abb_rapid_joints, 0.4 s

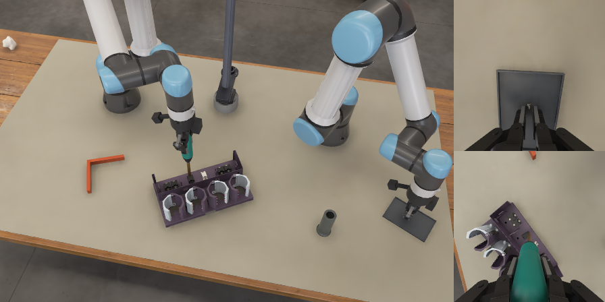R joints 33 -1 111 111 89 -52, 379 -52 974, 0 1 -100, -100 9 0, 36. L joints -58 8 137 149 90 7, 382 692 789, 3 7 -100, -91 42 0, 10. Camera 1122 219 2011, -58 -11 -81, -19 98 0
T_ROB_R: MoveAbsJ [32.8,-0.6,110.7,111.0,89.4,-52.3], vmax, fine, tool0;
T_ROB_R: g_MoveTo 35.6;
T_ROB_L: MoveAbsJ [-58.3,8.0,137.4,149.5,90.4,6.6], vmax, fine, tool0;
T_ROB_L: g_MoveTo 10.0;

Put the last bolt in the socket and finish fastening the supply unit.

T_ROB_R: MoveAbsJ [32.5,-0.6,110.7,110.8,89.2,-52.6], vmax, fine, tool0;
T_ROB_R: g_MoveTo 26.3;
